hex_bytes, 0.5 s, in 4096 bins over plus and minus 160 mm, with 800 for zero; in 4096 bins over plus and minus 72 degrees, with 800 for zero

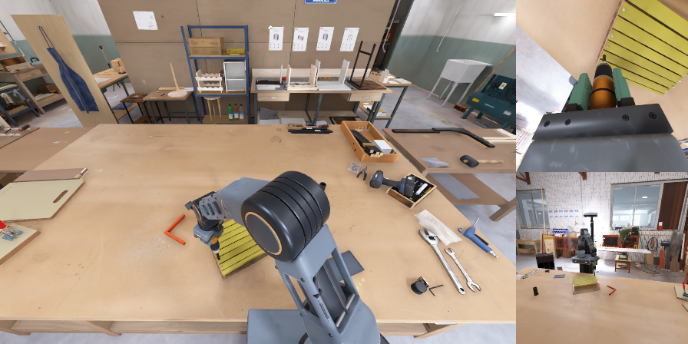R -174 616 367, -14 99 8, 45 -1 89, 35. Base. Camera 1620, 0 65 76, 100 0 0

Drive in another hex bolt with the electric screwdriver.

7F97FE84C800800800BD8800800800
